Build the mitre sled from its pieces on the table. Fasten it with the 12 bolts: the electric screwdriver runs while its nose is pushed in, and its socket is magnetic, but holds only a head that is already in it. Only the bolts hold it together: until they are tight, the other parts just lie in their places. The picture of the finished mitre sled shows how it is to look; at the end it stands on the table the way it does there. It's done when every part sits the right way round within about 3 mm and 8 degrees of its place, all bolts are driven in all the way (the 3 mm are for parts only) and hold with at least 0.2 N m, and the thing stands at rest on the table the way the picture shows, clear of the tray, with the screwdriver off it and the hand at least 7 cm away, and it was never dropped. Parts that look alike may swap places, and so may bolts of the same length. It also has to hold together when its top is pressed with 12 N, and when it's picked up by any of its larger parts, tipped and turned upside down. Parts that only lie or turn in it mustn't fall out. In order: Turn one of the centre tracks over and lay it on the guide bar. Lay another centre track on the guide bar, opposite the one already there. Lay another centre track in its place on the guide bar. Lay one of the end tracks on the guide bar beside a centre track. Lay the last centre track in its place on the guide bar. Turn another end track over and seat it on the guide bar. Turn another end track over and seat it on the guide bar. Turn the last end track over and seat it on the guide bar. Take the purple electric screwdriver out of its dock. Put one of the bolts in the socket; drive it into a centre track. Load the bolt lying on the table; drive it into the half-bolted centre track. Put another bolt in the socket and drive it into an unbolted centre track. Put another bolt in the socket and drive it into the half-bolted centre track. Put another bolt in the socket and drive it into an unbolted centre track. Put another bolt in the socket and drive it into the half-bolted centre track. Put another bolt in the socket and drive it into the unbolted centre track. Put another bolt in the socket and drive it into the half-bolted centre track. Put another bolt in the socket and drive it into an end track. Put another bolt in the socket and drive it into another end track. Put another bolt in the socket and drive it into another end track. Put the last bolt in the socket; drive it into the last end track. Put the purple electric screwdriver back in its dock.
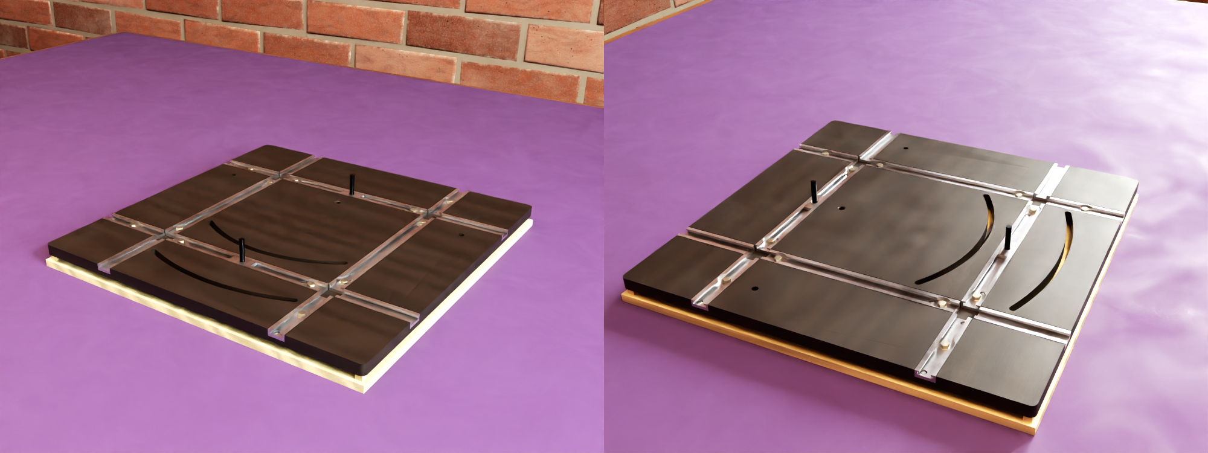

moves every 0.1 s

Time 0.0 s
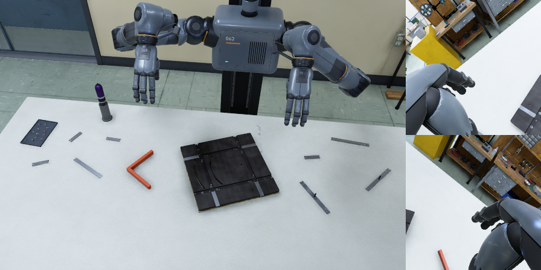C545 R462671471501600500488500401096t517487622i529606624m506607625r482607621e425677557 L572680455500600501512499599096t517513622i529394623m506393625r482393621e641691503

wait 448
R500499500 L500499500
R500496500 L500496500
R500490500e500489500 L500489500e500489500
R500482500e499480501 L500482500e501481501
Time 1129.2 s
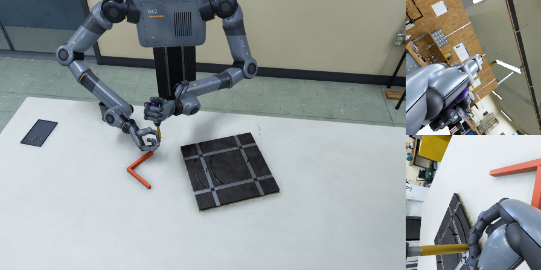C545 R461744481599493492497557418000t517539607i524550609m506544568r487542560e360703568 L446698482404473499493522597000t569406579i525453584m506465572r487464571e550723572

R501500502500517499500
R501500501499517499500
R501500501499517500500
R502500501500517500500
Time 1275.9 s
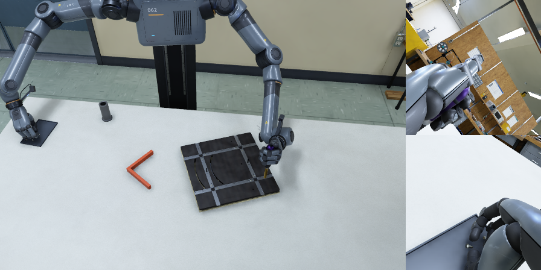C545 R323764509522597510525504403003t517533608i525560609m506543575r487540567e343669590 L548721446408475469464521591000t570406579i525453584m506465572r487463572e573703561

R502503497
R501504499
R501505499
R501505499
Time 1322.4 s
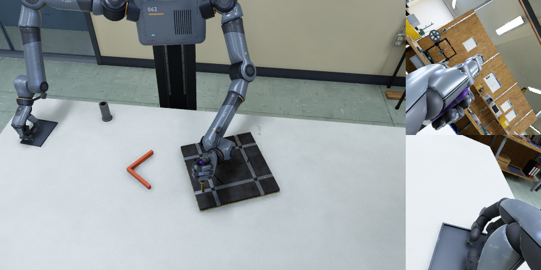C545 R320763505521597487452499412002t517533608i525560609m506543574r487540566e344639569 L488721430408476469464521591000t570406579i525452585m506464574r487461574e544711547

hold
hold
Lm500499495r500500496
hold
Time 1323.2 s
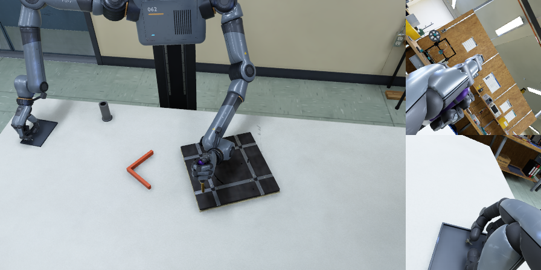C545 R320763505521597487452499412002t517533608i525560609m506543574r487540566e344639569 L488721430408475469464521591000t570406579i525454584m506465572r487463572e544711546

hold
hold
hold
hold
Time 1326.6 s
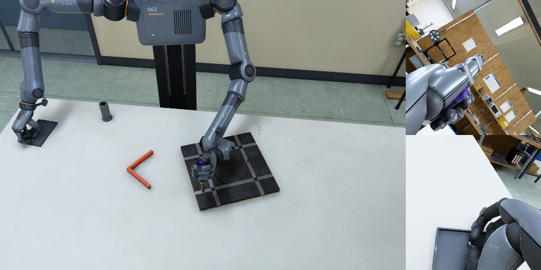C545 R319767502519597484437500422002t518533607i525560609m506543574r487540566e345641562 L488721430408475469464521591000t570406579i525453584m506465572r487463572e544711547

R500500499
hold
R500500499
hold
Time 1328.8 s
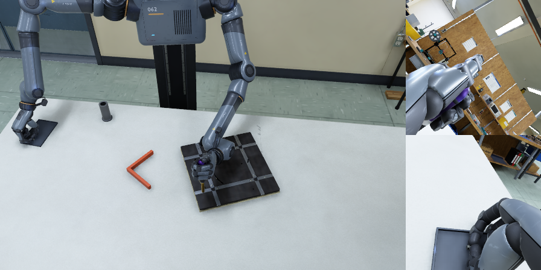C545 R319767502519597484437500422000t517540607i524551609m506544568r487541560e345641562 L488721430408475469464521591000t570406579i525454584m506465572r487463572e544711547

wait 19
R500499499
R501497499 L503506500
R501495499
R502492500 L502505500
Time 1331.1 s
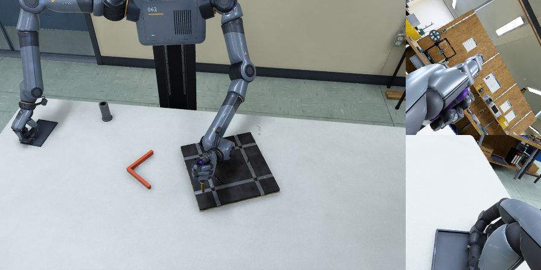C545 R319765502519597484437500422000t517540607i524551609m506544568r487541560e345640563 L488721430408475469464521591000t570406579i525453584m506465572r487463572e544711547

R508489499499500499500 L502503501
R515488497497500497500 L502502501
R523488495495500496500 L501499501
R531490495494500494500 L501495501
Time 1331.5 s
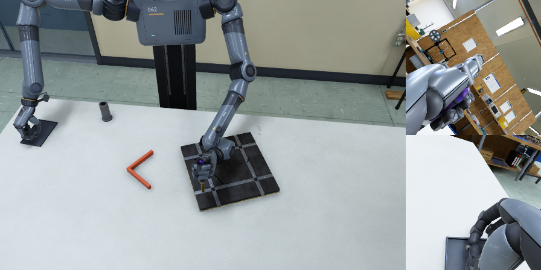C545 R325760501522596480437498422000t517540607i524551609m506544568r487541560e345637568 L488719430408475469464520591000t570406579i525454584m506465572r487463572e545711547

R538492495493501493500 L501491501
R543494495492501492500 L500484501
R546494494490500491500 L499481503
R547494492490500490500 L496482505501501499500
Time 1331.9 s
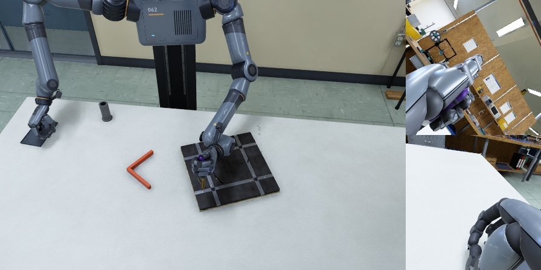C545 R344757497532589469436496423000t517540607i524551609m506544568r487541560e345636570 L488714430409474468463519591000t569406579i525454584m506465572r487463571e547712549

R547495490491501490500 L494483507
R547494490490501491500 L492483508500502500500
R547494492490500491500 L491484511500502500500
R547494493491500491500 L489484514499503500500
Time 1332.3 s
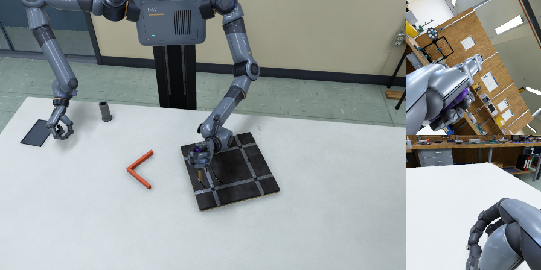C545 R365754493544578456435494424000t517540607i524551609m506544568r487541560e345639566 L485707434408475471466519592000t569406579i525454584m506465571r487463571e549714553

R546494493494499491500 L487486517499504500500
R546495493497496490500e503506483 L485488519499504500500
R546494491500493489500 L484489521499504500500
R546492489503490489500 L484491523499505500500
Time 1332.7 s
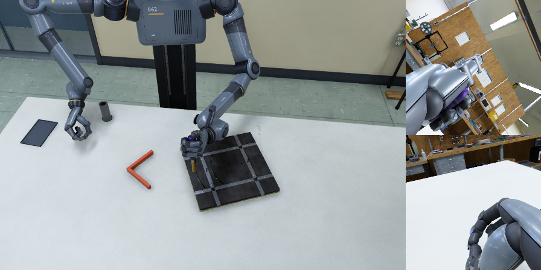C545 R386751489557568455439499421000t517540607i524551609m506544568r487541560e346641560 L479702442406474476471520594000t569406579i525454584m506465571r487463571e550715558

R546491488507487489500 L483491523499505500500
R544491487509485489500 L482491522499505500500
R543491488510484490500 L481491521499505500500
R542490488510484490500 L481491521500504499500
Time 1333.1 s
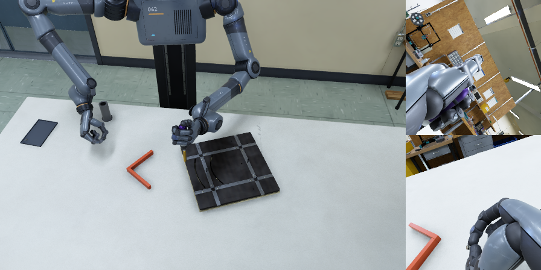C545 R409747483578560481462521410000t517540607i524551609m506544568r487542560e348641552 L469697454405473484478521595000t569406579i525454584m506465571r487463571e551718563

R542490489510485490500 L481491522500504500500
R542492490511485490500 L481491523499505500500
R541493490511485490500 L481491523499505500500
R538496492510485490500 L483492522499505500500
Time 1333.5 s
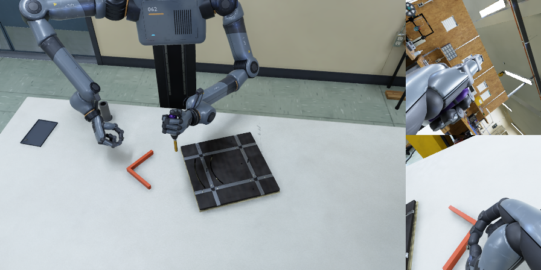C545 R426743480587550506484538409000t517540607i524551609m506544568r487542560e351644546 L462694463404473490483521596000t569406579i525454584m506465571r487463571e550719566

R533499493509485489500 L483492522499505500500
R529501494508485488500 L482493522499504500500
R526502495508486487500e507548496 L482495521499503500500
R525504495508487487500e512550494 L483497519499503500500
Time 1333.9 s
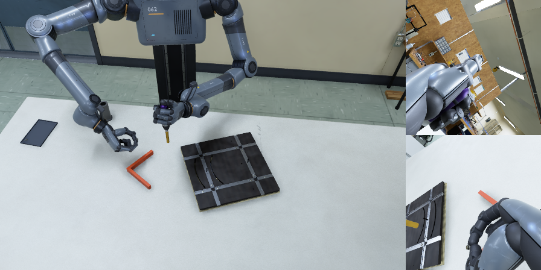C545 R440743478590531532513550414000t517540607i524551608m506544568r487542560e352664544 L455691472404472495489522597000t569406579i525454584m506465571r487463571e549721570

R523506496508487486500 L486500517499503500500
R522506497509486486500e524545489 L488501515
R522505498509487488500 L490502513500501499500
R523505501509488490500e530532487 L491504511500501499500
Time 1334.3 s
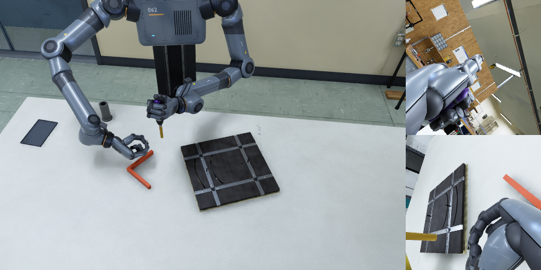C545 R450744477585508552540556427000t517540607i524551608m506544568r487542560e362683539 L449692479404472498492522597000t569406579i525454584m506465571r487463571e546723573

R523502503507490492500 L493504509
R520502505506493494500i500497499e521520494 L495504506
R516500505504495496500 L497504504
R512500507502498498500 L498503502
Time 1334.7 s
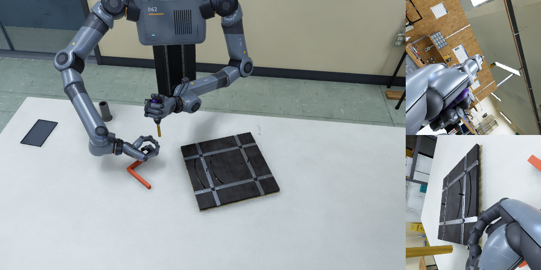C545 R458745479578494562554557438000t517540607i524551609m506544568r487542560e372692536 L447694482404472499492523597000t569406579i525454584m506465571r487463571e545723575

R509498506 L498503501
R506499504500500500500t502503498
R502499502
R501499501
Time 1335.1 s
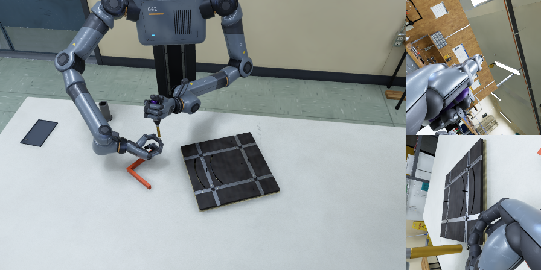C545 R461744481578493563554557439000t517540607i524551609m506544568r487542560e372692536 L446695482404472499492523597000t569406579i525454584m506465571r487463571e545723575

hold
hold
hold
hold
hold
hold
L500500501
hold
hold
L500499500
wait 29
L500500500
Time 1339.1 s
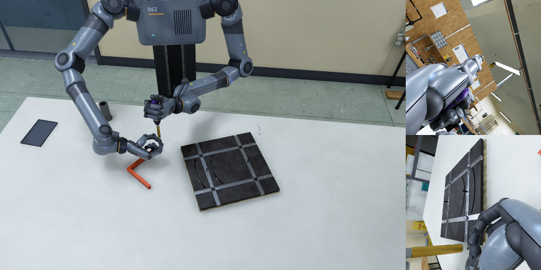C545 R461744481578493562554557438000t517540607i524551609m506544568r487542560e372692536 L446695482404472499492523597000t569406579i525454584m506465571r487463571e545723575

L500502500
L501503501
L501503501500501500500
L501502501
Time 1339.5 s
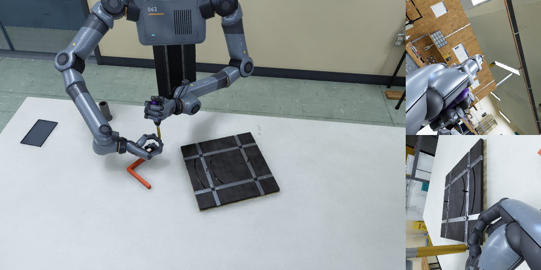C545 R461744481578493562554557438000t517540607i524551609m506544568r487542560e372692536 L446697482404471500493523597000t569406579i525454584m506465571r487463571e546723574

L501501501
L500501501
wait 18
L500500500
L501500500
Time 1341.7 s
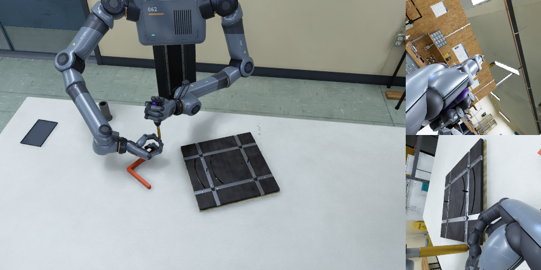C545 R461744481578493562554557438000t517540607i524551609m506544568r487542560e372692536 L446697482404472500493523597000t569406579i525454584m506465571r487463571e546723575

L501501500
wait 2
L500500501
hold
L499500501
hold
